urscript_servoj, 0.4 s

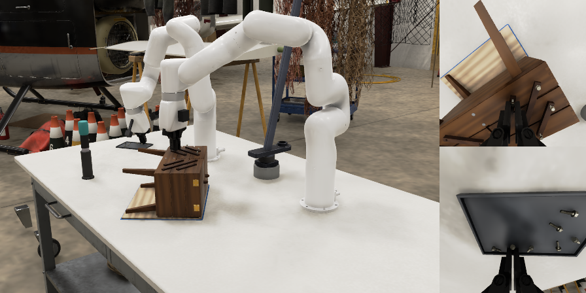R joints -38 10 -29 145 -29 28 106, 169 -702 31, -28 -13 -95, 53 -85 -4, 3. L joints 75 7 -25 116 4 57 155, 370 -51 186, 0 0 -100, -96 -29 0, 6. Camera 1191 1366 635, -56 -78 -27, -81 58 -2
servoj([-0.6710, 0.1740, -0.5040, 2.5365, -0.5028, 0.4954, 1.8584]) # right
rq_move(248) # right
servoj([1.3075, 0.1232, -0.4372, 2.0302, 0.0661, 1.0022, 2.6991]) # left
rq_move(238) # left

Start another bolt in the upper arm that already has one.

servoj([-0.6708, 0.1764, -0.5040, 2.5372, -0.5032, 0.4941, 1.8589]) # right
rq_move(255) # right
servoj([1.3068, 0.1243, -0.4370, 2.0338, 0.0664, 0.9979, 2.6988]) # left
rq_move(255) # left
